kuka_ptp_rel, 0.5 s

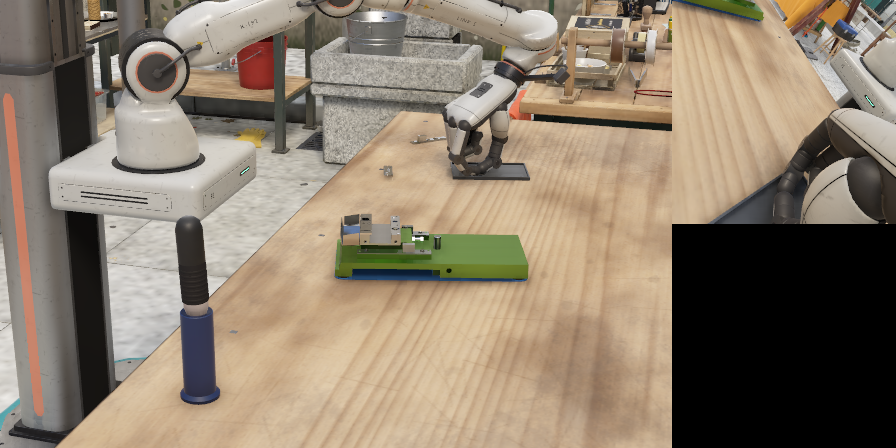R joints -31 63 48 -57 134 118, 605 271 761, 0 0 -100, -72 -69 0, 0, tips 25 58 154, 27 74 156, 9 62 93, -14 59 83, -30 58 75. Torso joints 412. Base. Camera 955 -1794 1415, -28 90 -34, 96 29 0

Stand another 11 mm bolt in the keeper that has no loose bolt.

PTP_REL {A1 -0.14, A2 -1.23, A3 -0.66, A4 -2.39, A5 3.44, A6 -2.53}
SET_middle({middle_x 0.1, middle_y 3.0, middle_z -3.2})
SET_ring({ring_x -1.1, ring_y 1.8, ring_z -1.8})
SET_little({little_x -0.4, little_y 0.2, little_z -2.0})
